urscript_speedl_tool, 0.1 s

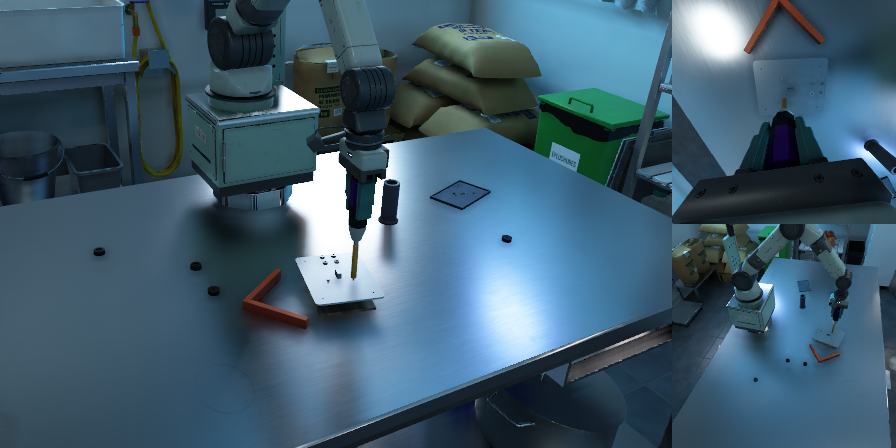R 73 558 1138, 0 100 0, -42 0 91, 32. Camera 749, 3 46 89, 100 -6 0

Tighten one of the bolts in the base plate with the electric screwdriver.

speedl(in_tool([0.000, 0.001, 0.020, 0.00, 0.00, 0.00]), a=5)
rq_move(255)
